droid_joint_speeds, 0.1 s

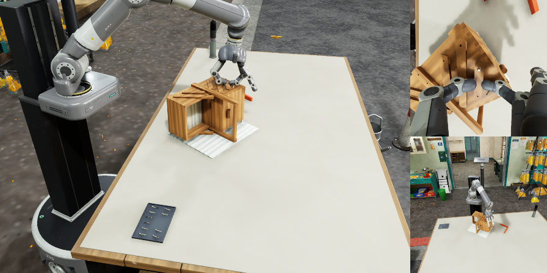R joints -31 40 7 73 -31 90 -23, 568 356 184, -11 -8 -99, 81 57 -13, 9, tips 0 -17 158, 30 113 166, 0 16 160, -30 113 166. Torso joints 674. Base. Camera 1168 -934 855, -40 73 -55, 88 48 0

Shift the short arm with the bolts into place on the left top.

[0.00, 0.00, 0.00, 0.00, 0.00, 0.00, 0.00, 0.97, 0.000, 0.000, 0.000, 0.000, 0.000, 0.000, 0.000, 0.000, 0.000, 0.000, 0.000, 0.000, 0.000, 0.000, 0.000, 0.00]
